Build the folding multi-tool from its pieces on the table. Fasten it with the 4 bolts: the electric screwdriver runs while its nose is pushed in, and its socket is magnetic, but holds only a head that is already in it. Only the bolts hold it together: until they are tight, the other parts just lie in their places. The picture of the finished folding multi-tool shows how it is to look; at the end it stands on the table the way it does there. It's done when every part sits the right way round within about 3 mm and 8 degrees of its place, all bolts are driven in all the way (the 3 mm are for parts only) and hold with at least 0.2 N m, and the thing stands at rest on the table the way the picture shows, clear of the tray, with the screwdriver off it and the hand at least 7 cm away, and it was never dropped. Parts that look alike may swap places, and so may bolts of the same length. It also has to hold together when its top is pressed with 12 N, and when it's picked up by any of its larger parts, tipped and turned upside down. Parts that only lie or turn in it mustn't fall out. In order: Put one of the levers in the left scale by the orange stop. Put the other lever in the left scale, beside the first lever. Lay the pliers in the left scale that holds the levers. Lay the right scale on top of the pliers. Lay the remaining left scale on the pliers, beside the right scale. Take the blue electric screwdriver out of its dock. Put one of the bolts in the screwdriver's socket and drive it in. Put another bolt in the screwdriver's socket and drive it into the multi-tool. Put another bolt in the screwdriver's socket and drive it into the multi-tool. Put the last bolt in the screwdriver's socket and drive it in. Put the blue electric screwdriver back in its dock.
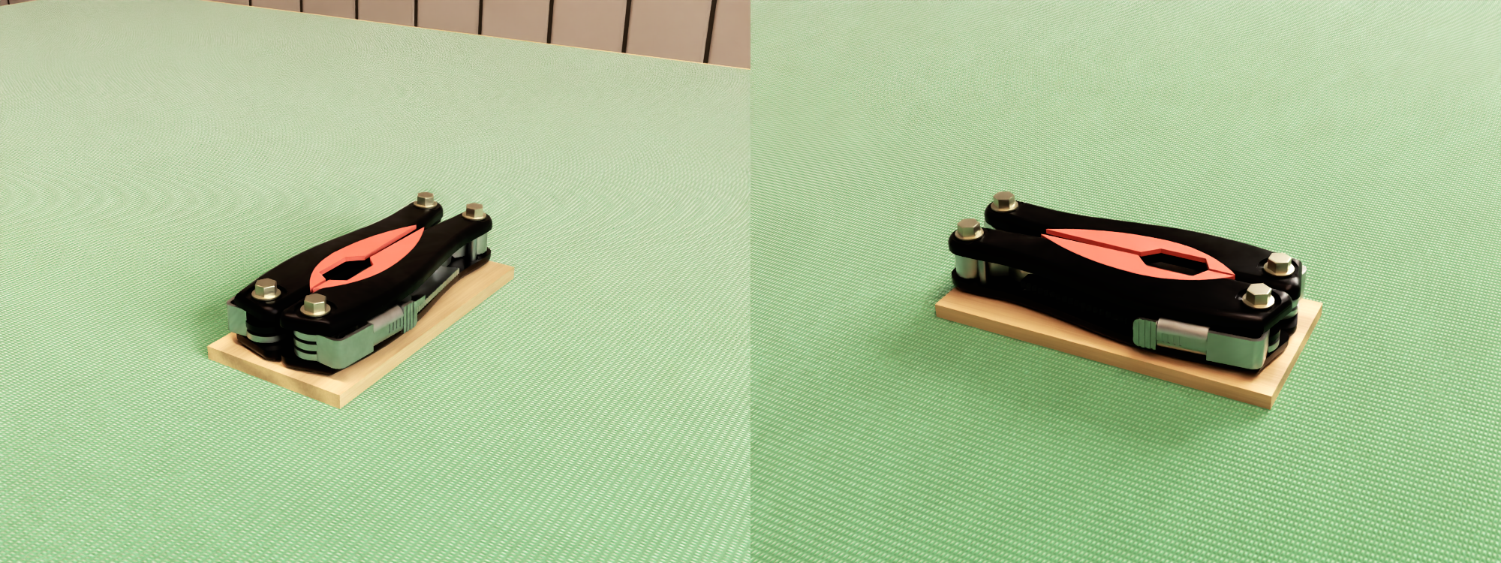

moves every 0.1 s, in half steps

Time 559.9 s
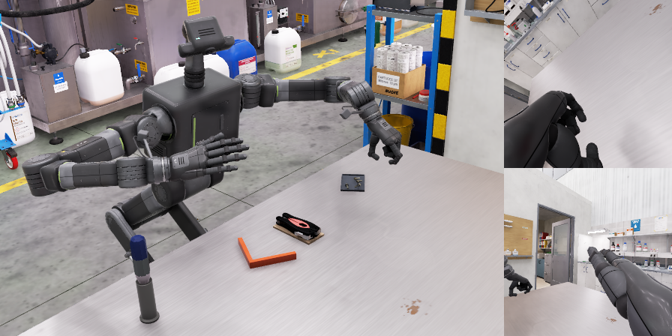C526 R472670590569552550571438466030t555604575i526643597m504654602r482645597l460623585e355678607 L591715675500600500428500570021t517479607i517428607m506457574r490460566l478461560e566685769

R481494487507504497500
R481500487505504497500
R484492485505506497500
R485492487505504497500e500534504
R476490483509506496500
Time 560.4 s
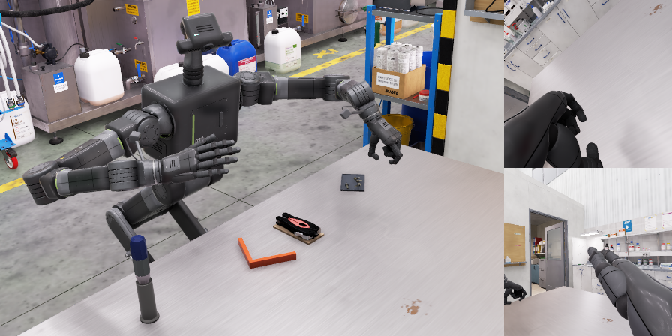C526 R468669586573547549567438460030t555604575i526643597m504654602r482645597l460623585e355686609 L591715674500600500428500570021t517479607i517428607m506457574r490460566l478461560e565685769

R454486464516512492500e502578514
R432484446523520489500e503594525
R418492435529524486500
R418498435528522484500
R421510433528522484500
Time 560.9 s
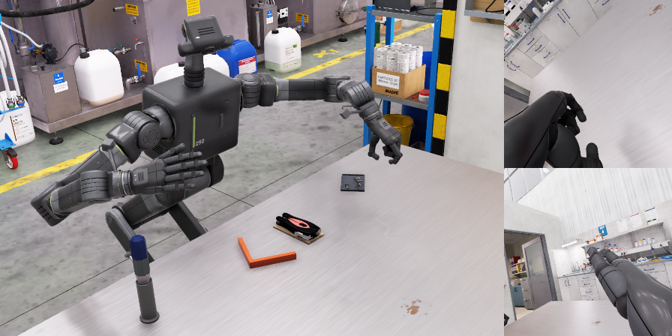C526 R452666573585530544553442438030t555604575i526643597m504654602r482645597l460623585e355705615 L591715674500600500428500570021t517479607i517428607m506457574r490460566l478461560e566685769

R425516432528522484500e492536530
R424526434529522486500
R423534437529522486500
R428544443529522486500
R435550449528522484500e495534536
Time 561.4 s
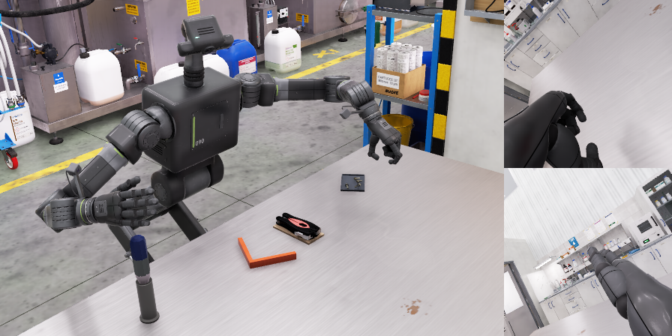C526 R434673555595508531532455416030t555604575i526643597m504654602r482645597l460623585e353715624 L591715675500600500428500570021t517479607i517428607m506457574r490460566l478461560e566685769

R443558454528522484500
R449566458527522487500
R455568466525522488500
R462566472523520489500
R475554481519516489500
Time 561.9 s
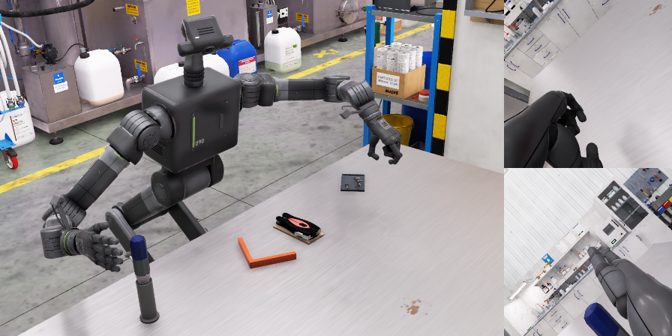C526 R421689544599491513510474404030t555604575i526643597m504654602r482645597l460623585e353724633 L591715675500600500428500570021t517479607i517428607m506457574r490460566l478461560e566686769

R488538488514510493500
R499520498507506497500
R504506505
R505500506
R502498504500500500500
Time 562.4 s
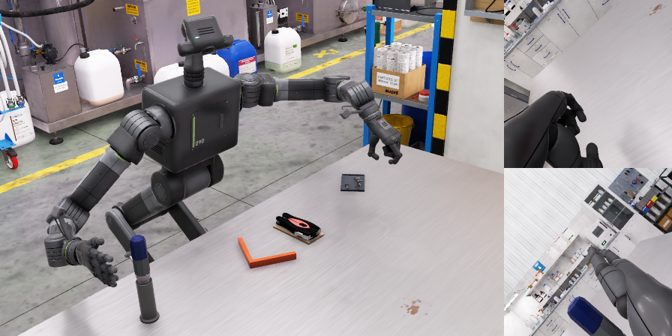C526 R420695543599487507504480402030t555604575i526643597m504654602r482645598l460623585e354727636 L591715675500600500428500570021t517479607i517428607m506457574r490460566l478461560e566685769

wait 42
R501498502
R506498504500502500500
R513496509500504500500e493496508
R527496516500508500500
R538494519500512500500
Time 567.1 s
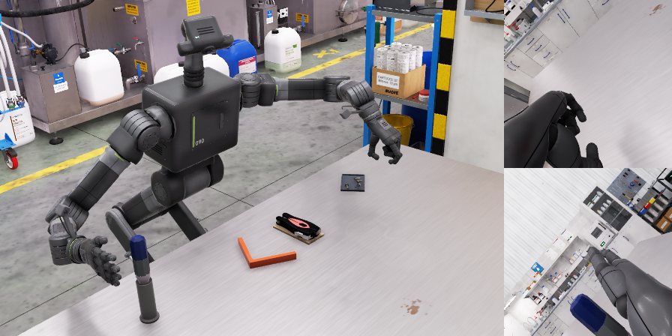C526 R423695544599487504501480402030t555604575i526643597m504654602r482645597l460623585e353727637 L591715675500600500428500570021t517479607i517428607m506457574r490460566l478461560e566685769

R548496526500514500500
R552496530500514500500
R546496527500512500500
R535496518
R523498511500502500500
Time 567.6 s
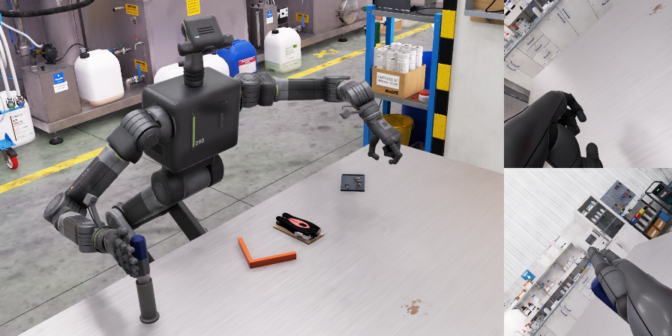C526 R434694549599487493491481402030t555604575i526643597m504654602r482645598l460623585e351726640 L591715675500600500428500570021t517479607i517428607m506457574r490460566l478461560e566685769

R514498506
hold
R501498502
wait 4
Rt501500500i500498502m500499501
Rt503499501i499484512m500491508r500497503l500499501
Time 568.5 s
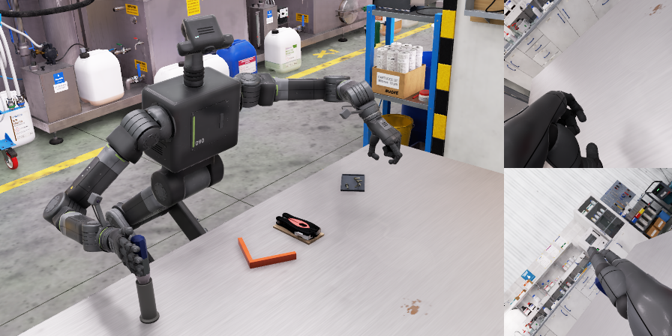C526 R436694550599487493491481402029t556604575i526642598m504653602r482645598l460623585e351726640 L591715675500600500428500570021t517479607i517428607m506457574r490460566l478461560e566685769

Rt506496502i498460516m500468517r502481513l502492507
Rt507494504i497450507m501448513r503457516l505473514
Rt506495503i498455497m501446501r503450508l507459508
Rt503497502i499475493m500463494r503457498l506461500
Rt503498500m500482494r501476495l503473493
